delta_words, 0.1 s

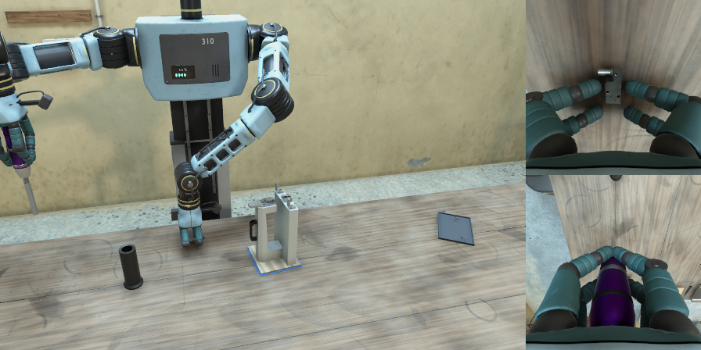R -500 348 746, 2 100 0, 22 -1 -98, 0, tips 20 -7 130, 19 5 131, -19 9 129, -19 -9 129. L -210 716 941, -5 100 0, 28 2 -96, 24, tips 19 20 108, 19 -20 109, -19 -20 109, -19 20 109. Base. Camera 709, 0 46 89, 100 0 0

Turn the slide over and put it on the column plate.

R up 1 tipaway 0t499508496i500485492m500489495r500512495 L right 1 down 1 tipaway 0 close 2t500498501i500503500m500503500r500497500 B500500500
